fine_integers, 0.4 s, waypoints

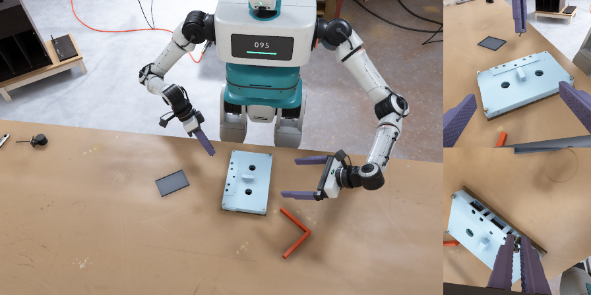R 352 -160 101, 22 48 -85, -86 -31 -40, 11. L 469 141 157, -23 -82 -53, -96 27 -1, 128. Base. Camera 1151 72 1210, -59 -14 -80, -16 99 -5
35242,-15953,10124,-21766,13998,991,1062,46925,14137,15690,13419,-17797,7523,12786,0,0,0

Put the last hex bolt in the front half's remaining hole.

30313,-9954,10087,-18908,16603,5232,0,46914,14132,15700,13418,-17799,7526,12786,-2,-6,-3
